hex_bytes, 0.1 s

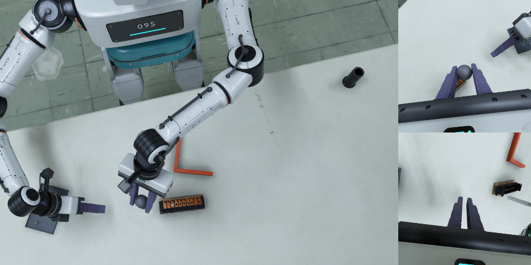R -305 1209 105, 53 85 0, 85 -53 -5, 11. L -150 1047 105, -19 90 -40, -90 0 44, 35. Base. Camera 1278, 1 96 28, 100 -1 0

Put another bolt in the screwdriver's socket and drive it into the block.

81A7367A78947F265DE9A800800800800800800CC3800800800
